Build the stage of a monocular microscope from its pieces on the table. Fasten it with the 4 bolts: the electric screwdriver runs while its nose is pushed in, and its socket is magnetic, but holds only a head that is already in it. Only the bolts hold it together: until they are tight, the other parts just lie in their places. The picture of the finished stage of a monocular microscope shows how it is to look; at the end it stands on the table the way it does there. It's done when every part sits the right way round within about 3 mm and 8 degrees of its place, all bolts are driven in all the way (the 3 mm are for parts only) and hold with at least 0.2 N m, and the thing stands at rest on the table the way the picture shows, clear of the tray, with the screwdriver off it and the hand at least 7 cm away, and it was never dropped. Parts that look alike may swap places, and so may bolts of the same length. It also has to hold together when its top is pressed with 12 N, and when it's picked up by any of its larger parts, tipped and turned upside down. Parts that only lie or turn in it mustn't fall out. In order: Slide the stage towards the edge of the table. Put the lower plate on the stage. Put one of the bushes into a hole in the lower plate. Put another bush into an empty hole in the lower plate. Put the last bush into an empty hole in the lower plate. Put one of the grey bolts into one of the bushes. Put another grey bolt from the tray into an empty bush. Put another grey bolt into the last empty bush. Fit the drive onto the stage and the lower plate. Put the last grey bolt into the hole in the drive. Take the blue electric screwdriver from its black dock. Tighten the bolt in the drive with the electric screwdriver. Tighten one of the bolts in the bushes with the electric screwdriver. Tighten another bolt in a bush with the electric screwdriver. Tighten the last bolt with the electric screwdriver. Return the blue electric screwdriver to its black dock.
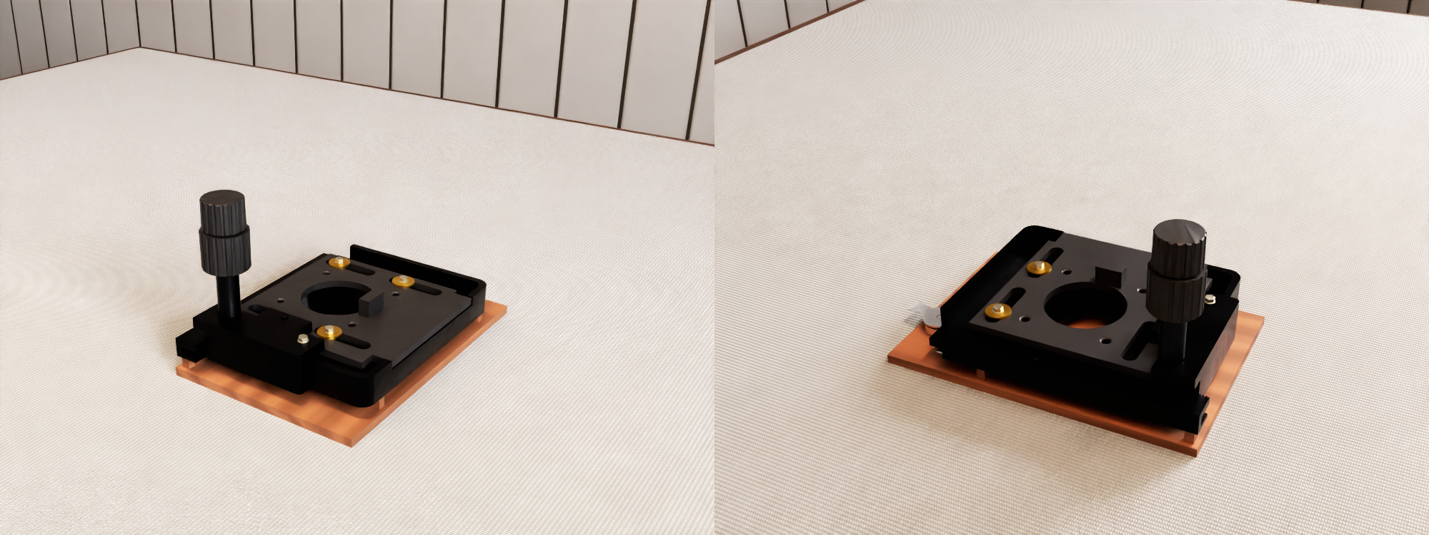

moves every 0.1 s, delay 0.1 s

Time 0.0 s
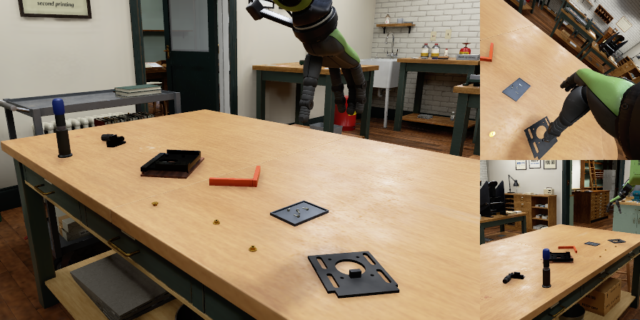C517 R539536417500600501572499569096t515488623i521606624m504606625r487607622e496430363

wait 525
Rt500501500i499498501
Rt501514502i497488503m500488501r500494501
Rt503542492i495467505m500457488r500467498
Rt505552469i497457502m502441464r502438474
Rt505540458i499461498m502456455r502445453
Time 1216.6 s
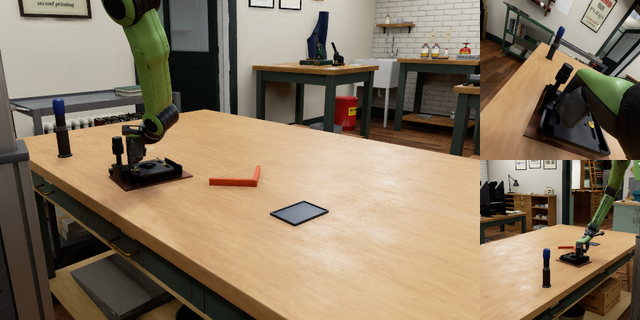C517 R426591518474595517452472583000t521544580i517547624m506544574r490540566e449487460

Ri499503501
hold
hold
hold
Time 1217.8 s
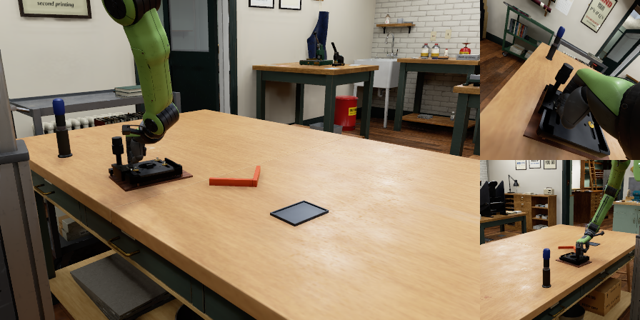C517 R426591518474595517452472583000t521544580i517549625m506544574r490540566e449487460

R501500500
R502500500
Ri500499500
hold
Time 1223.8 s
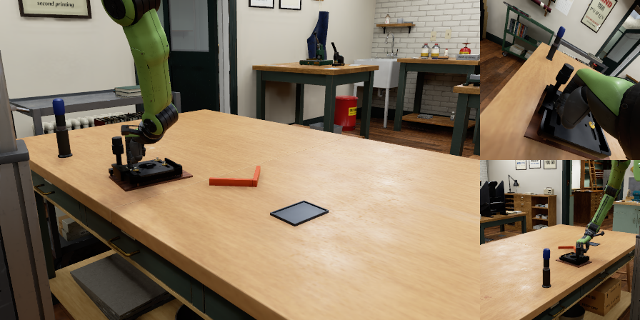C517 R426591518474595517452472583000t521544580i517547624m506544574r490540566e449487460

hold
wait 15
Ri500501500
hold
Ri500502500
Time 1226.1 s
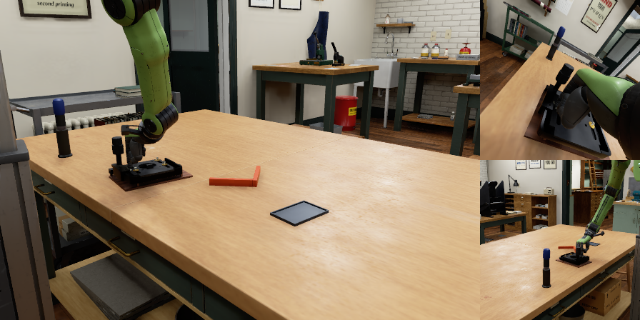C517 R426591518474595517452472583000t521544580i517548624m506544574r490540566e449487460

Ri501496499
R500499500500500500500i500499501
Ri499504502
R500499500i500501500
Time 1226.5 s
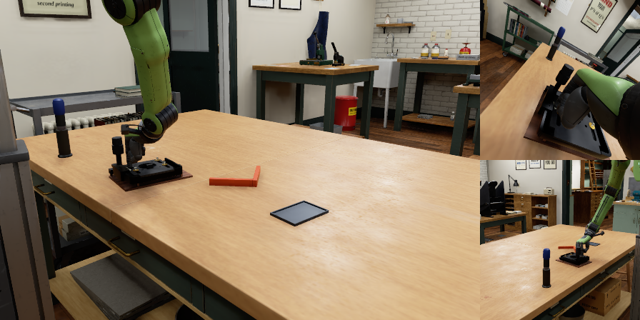C517 R425590518474595517452472583000t521544580i517549625m506544574r490540566e449487460

R500498500500499500500
R501498500i500499500
hold
R501499500
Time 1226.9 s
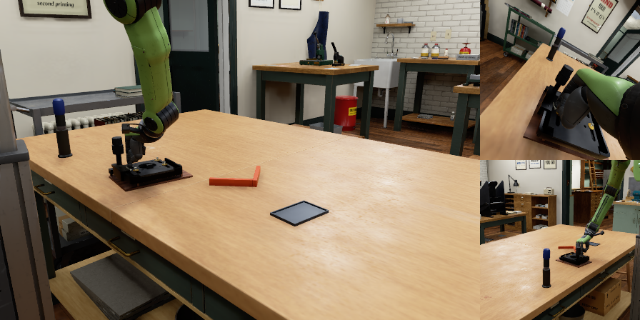C517 R426590518474595517451472583000t521544580i517548625m506544574r490540566e450487460

R502499500
R503500500
hold
hold
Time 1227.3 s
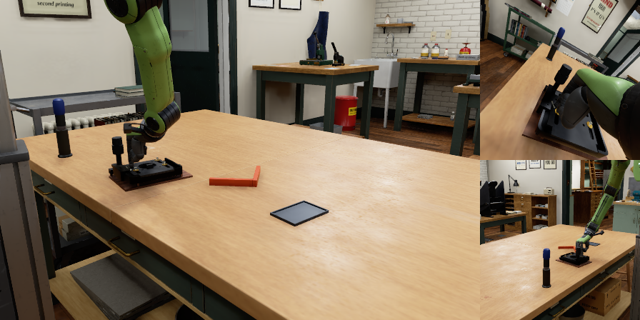C517 R427590518474595517451472583000t521544580i517548625m506544574r490540566e450486460

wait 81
R500501500
R501502500500501500500
R501502499
R500502499
hold
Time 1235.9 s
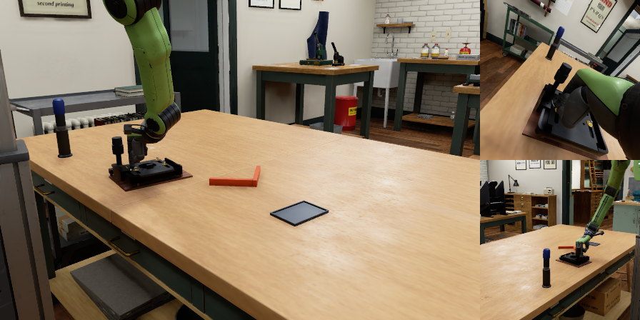C517 R427591518474595517452472583000t521544580i517548625m506544574r490540566e449487460

R499501500
hold
hold
hold
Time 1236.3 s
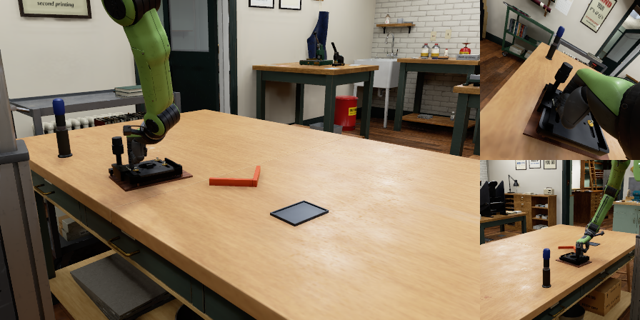C517 R427591518474595517452472583000t521544580i517548625m506544574r490540566e449487460

R500501500
R500501500500500501500
hold
R499500500500500500500
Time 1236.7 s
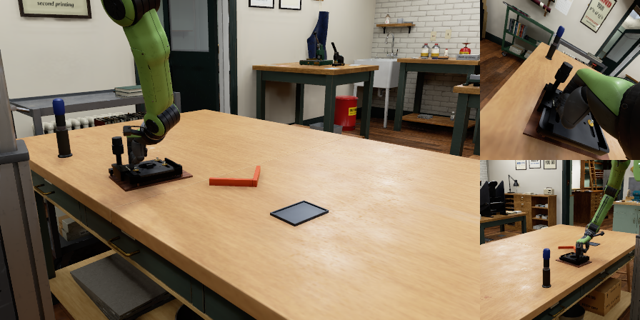C517 R427591518474595518453471583000t521544580i517548625m506544574r490540566e449488460

hold
hold
hold
hold
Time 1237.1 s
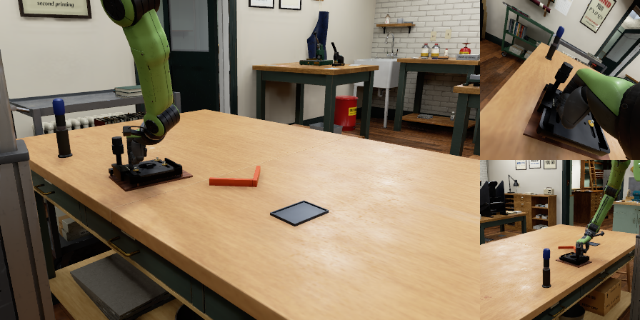C517 R427591518474595518452471583000t521544580i517548625m506544574r490540566e449488460

hold
hold
hold
hold
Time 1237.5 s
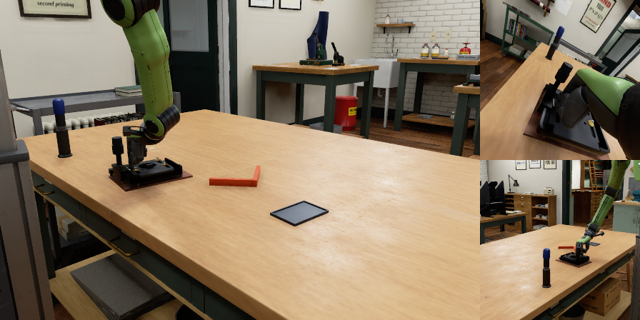C517 R427591518474595518452472583000t521544580i517548625m506544574r490540566e449488460

hold
hold
hold
hold
hold
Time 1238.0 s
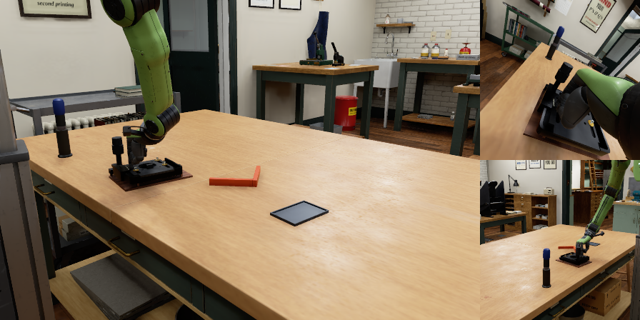C517 R427591518474595518452472583000t521544580i517548625m506544574r490540566e449488460

hold
hold
hold
hold
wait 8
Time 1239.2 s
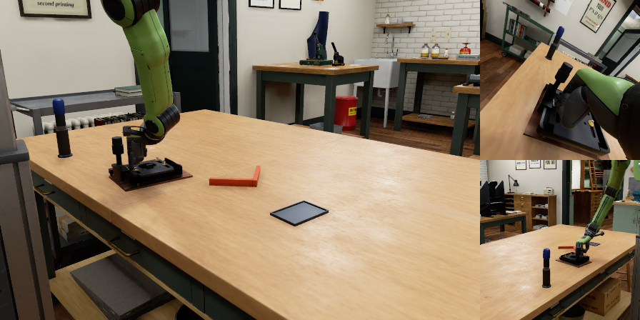C517 R427591518474595518452472583000t521544580i517548625m506544574r490540566e449488460

hold
hold
hold
hold
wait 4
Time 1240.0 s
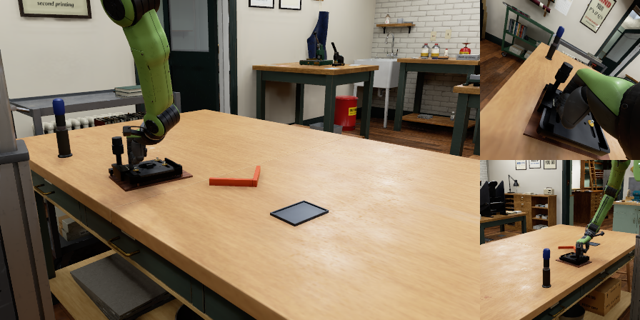C517 R427591518474595518452472583000t521544580i517548625m506544574r490540566e449488460

hold
hold
hold
hold
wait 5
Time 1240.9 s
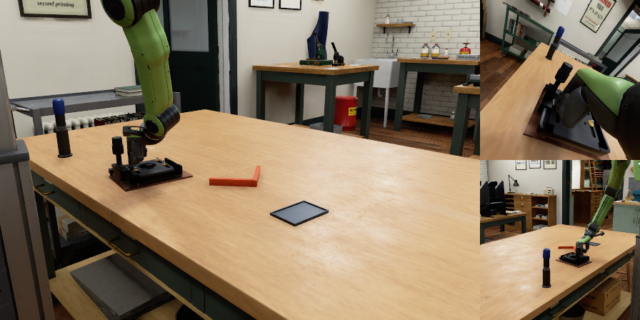C517 R427591518474595518452472583000t521544580i517548625m506544574r490540566e449488460

hold
hold
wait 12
R500499500
R500498500
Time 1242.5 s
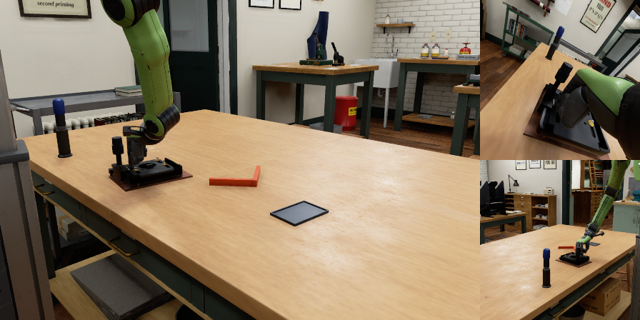C517 R427591518474595518452472583000t521544580i517548625m506544574r490540566e449488460

hold
R500498500500499500500
R500497500
R500495500500498500500
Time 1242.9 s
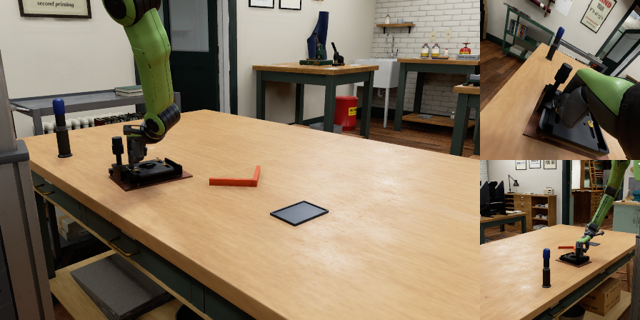C517 R427590518474595517452472583000t521544580i517548625m506544574r490540566e450487460

R500493499500498500500
R500492499500497500500
R500492499500497500500
R500495499500498500500
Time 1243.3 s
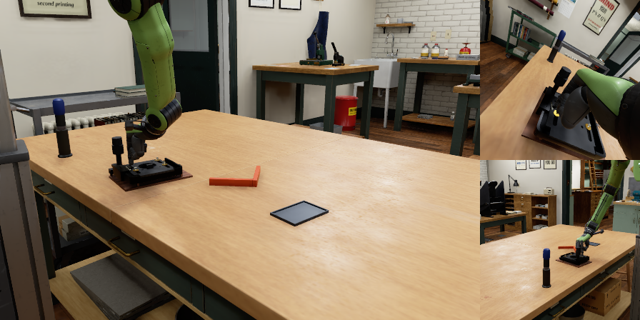C517 R427587517473595516448472581000t521544580i517548625m506544574r490540566e452484461

hold
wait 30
R500499500
R500496501500498500500
R501492501500497500500
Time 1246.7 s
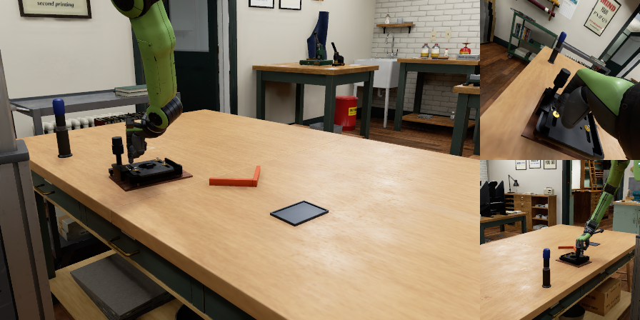C517 R427587517473595516448472580000t521544580i517548625m506544574r490540566e453483461

R501486500500494500500
R501480500500492501500
R500477501499490501500
R500476501499489501500
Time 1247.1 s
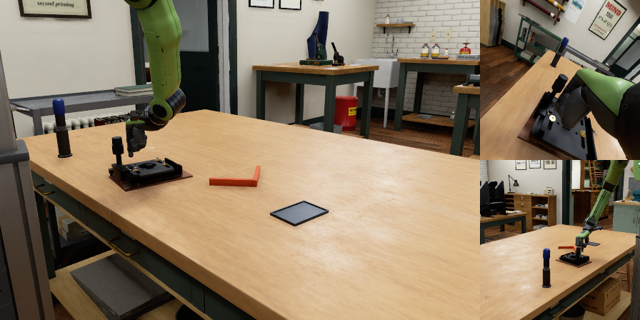C517 R427580518471595513440471575000t521544580i517548625m506544574r490540566e459476464

R500479500499490501500
R499484500500491501500
R499489500500494500500
R500493500500496500500
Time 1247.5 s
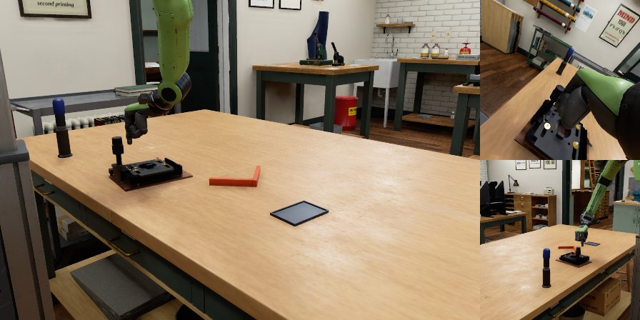C517 R427572518469595508430472566000t521544580i517548625m506544574r490540566e463468470

R500496500
hold
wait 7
Rt500500503i500504501
Rt499498517i498517504
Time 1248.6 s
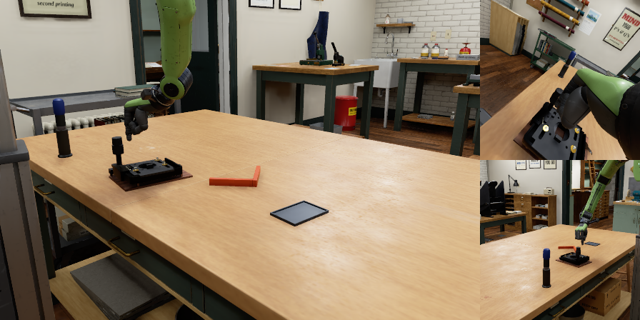C517 R427571518469595507429472564000t521544581i517548625m506544574r490540566e464467470

Rt497481538i498538504
Rt495452539i498547499
Rt496449525i500540495
hold
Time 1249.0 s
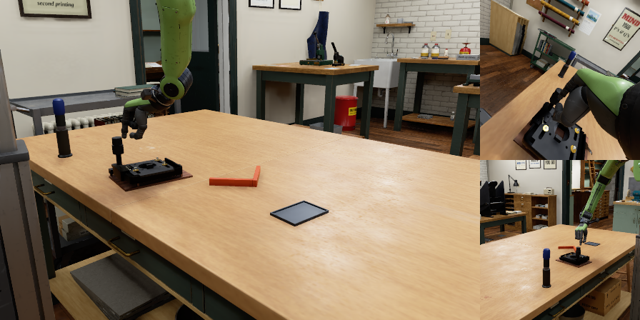C517 R427571518469595507429472564037t517516623i515590628m506544574r490540566e464467470

Rt499484499
Rt499494499
Rt499496499
hold
Rt500499500
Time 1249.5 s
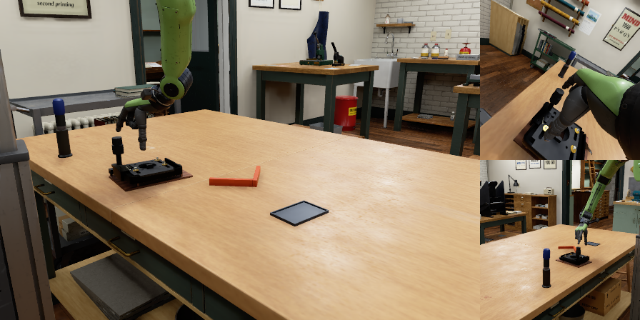C517 R427571518469595507429472564072t515488623i515606623m506544574r490540566e464467470

hold
Rt500504501i499490502
Rt500513501i499482498
Rt500514501i500483496
Rt500512500i500487488
Rt500506499i501488485
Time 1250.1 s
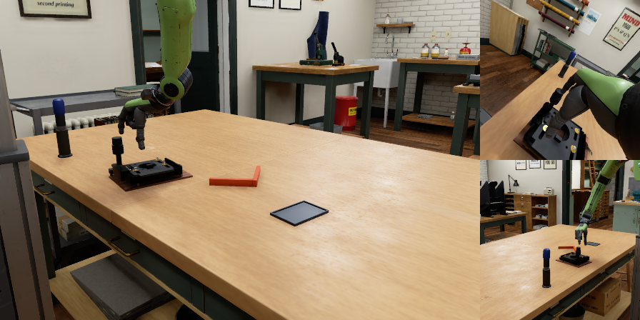C517 R427571518469595507429472564050t515501626i515587621m506544574r490540566e464467470

Rt500502497i501489488
Rt501506493i502490494
Rt501511485i501491499
Rt501511484i502488500
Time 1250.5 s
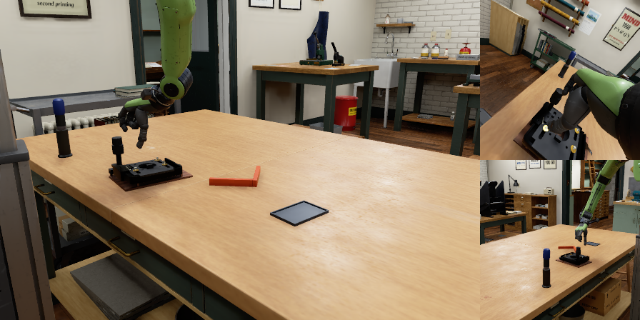C517 R427571518469595507429472564035t516508621i517573608m506544574r490540566e464467470

Rt500509488i501489500
Rt501509495i501495500
Rt501511499i500497500
Rt501510500
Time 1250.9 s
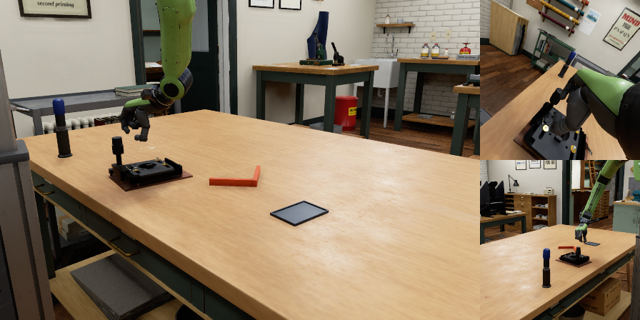C517 R427571518469595507429472564017t516521607i518562608m506544574r490540566e464467470

Rt501510500
Rt500498499i500497499r500500499
Rt500499498i501495498m500500497r500500497
Rt500500499i501495498
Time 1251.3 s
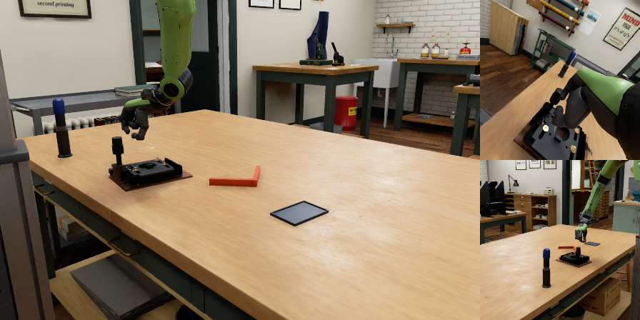C517 R427571518469595507429472564008t517529606i518560608m506544574r490540566e464467470

Rt500502499m500500497r500500497
Rt500502499m500500497r500500497
Rt500502500m500500497
Rm500500497r500500497
